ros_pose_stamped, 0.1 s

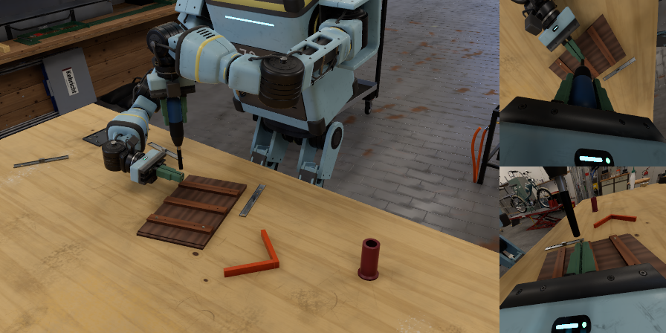R 432 -27 93, -26 96 -13, 96 26 0, 2. L 425 -21 267, 0 0 -100, -82 58 0, 35. Base. Camera 1262 930 836, -66 -56 -50, -63 78 -3
right_pose: {position: {x: 0.4316, y: -0.0269, z: 0.0931}, orientation: {x: -0.457, y: -0.597, z: -0.400, w: 0.524}}
right_gripper: {position: 0.0019}
left_pose: {position: {x: 0.4254, y: -0.0214, z: 0.2669}, orientation: {x: 0.461, y: -0.888, z: -0.002, w: 0.002}}
left_gripper: {position: 0.0353}
base: {forward: 0.0000, left: 0.0000, turn_left: 0.000}

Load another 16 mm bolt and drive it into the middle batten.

right_pose: {position: {x: 0.4293, y: -0.0291, z: 0.0992}, orientation: {x: -0.456, y: -0.597, z: -0.400, w: 0.525}}
right_gripper: {position: 0.0000}
left_pose: {position: {x: 0.4253, y: -0.0214, z: 0.2681}, orientation: {x: 0.461, y: -0.888, z: -0.002, w: 0.002}}
left_gripper: {position: 0.0004}
